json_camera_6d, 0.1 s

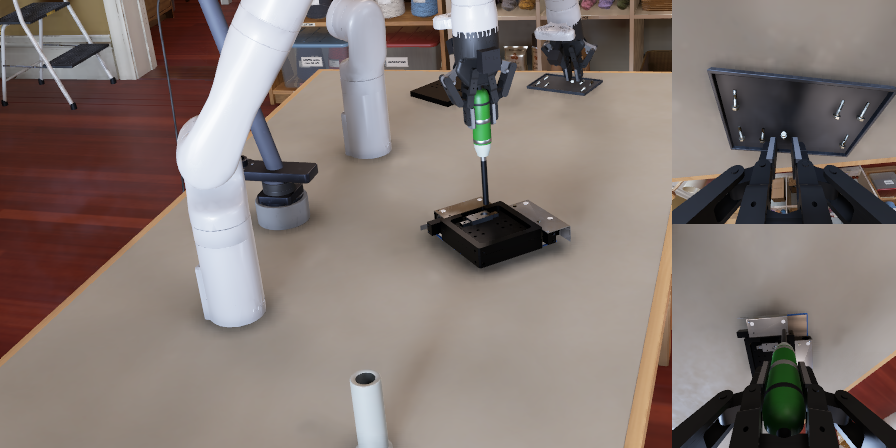R 245 -189 1750, 12 90 41, 94 -24 25, 31. L 555 -359 2428, 28 70 65, -84 -14 52, 16. Camera 851, -12 -89 -44
{"right": {"position": [0.245, -0.189, 1.750], "rotation": [-0.324, -0.358, 0.875, 0.938, -0.242, 0.248], "gripper": 0.031}, "left": {"position": [0.555, -0.359, 2.428], "rotation": [-0.461, 0.695, -0.552, -0.841, -0.144, 0.522], "gripper": 0.016}}

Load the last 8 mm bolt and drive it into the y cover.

{"right": {"position": [0.245, -0.183, 1.752], "rotation": [-0.323, -0.359, 0.876, 0.938, -0.244, 0.246], "gripper": 0.000}, "left": {"position": [0.555, -0.359, 2.428], "rotation": [-0.461, 0.695, -0.552, -0.841, -0.143, 0.522], "gripper": 0.017}}
